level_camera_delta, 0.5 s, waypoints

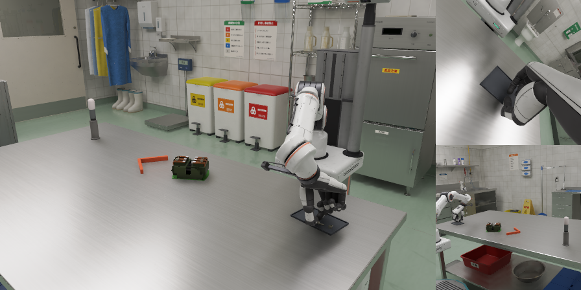R 302 589 979, 10 99 -9, 69 0 73, 1, tips 24 50 154, 25 83 156, 9 62 106, -14 57 94, -30 55 85. Base. Camera 598, 0 33 95, 100 1 0

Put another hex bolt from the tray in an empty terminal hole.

R503500503500500500499t500500500i500500500m500500500r500500500l500500500 B500500500
